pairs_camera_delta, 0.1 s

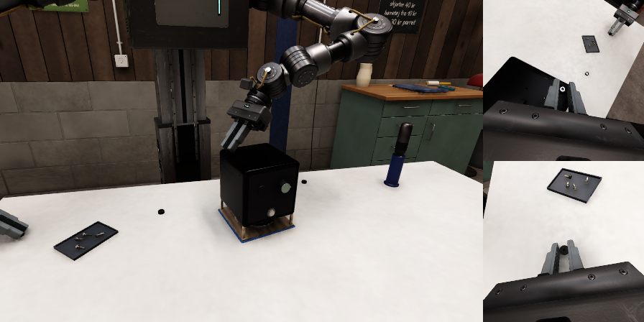R -539 167 669, 67 60 43, 22 39 -89, 17. L -30 -39 701, -54 83 -17, -67 -30 68, 17. Base. Camera 447, 2 -92 -40

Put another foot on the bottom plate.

R: position x=+0 y=+0 z=+0 rotation rx=+0.0 ry=+0.0 rz=+0.1 grip=-17 | L: position x=+0 y=+0 z=+0 rotation rx=+0.5 ry=+0.0 rz=+0.0 grip=+15 | base forward=+0 left=+0 turn_left=+0.0
